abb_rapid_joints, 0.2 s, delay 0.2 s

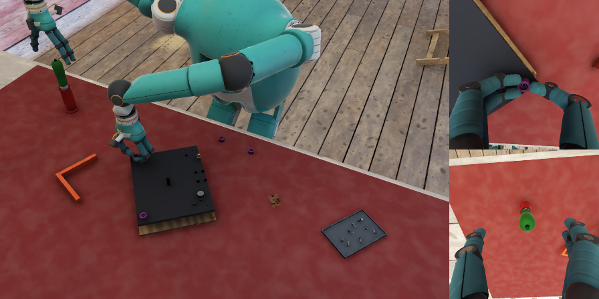R joints 93 123 -56 104 114 -96 -78, 378 -502 231, 0 0 -100, 1 100 0, 126, tips 0 -75 146, 12 74 147, -12 74 147. L joints 132 19 -99 68 -70 74 -19, 521 -105 59, 2 3 -100, -2 -100 -3, 11, tips 0 16 129, 12 -12 130, -12 -12 130. Torso joints 363. Base. Camera 1147 494 918, -64 -31 -70, -44 90 1
T_ROB_R: MoveAbsJ [93.5,122.6,-55.6,104.4,114.1,-96.5,-77.8], vmax, fine, tool0;
T_ROB_R: g_MoveTo 126.1;
T_ROB_R: Set_thumb [0.0,-74.9,145.8];
T_ROB_R: Set_index [11.5,73.7,146.7];
T_ROB_R: Set_middle [-11.5,73.5,147.0];
T_ROB_L: MoveAbsJ [132.1,19.1,-99.2,68.1,-70.3,74.5,-18.7], vmax, fine, tool0;
T_ROB_L: g_MoveTo 11.2;
T_ROB_L: Set_thumb [0.0,16.4,129.3];
T_ROB_L: Set_index [11.5,-12.1,130.4];
T_ROB_L: Set_middle [-11.5,-11.6,130.4];
Set_torso [363.2];
Set_base [0.0,0.0,0.0];

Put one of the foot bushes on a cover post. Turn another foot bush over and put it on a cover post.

T_ROB_R: Set_thumb [0.0,-74.8,145.9];
T_ROB_R: Set_index [11.5,73.9,146.6];
T_ROB_L: MoveAbsJ [132.1,18.0,-99.8,67.1,-70.8,74.8,-18.4], vmax, fine, tool0;
T_ROB_L: g_MoveTo 8.0;
T_ROB_L: Set_thumb [0.0,14.6,128.5];
T_ROB_L: Set_index [11.5,-10.5,129.9];
T_ROB_L: Set_middle [-11.5,-10.5,129.7];
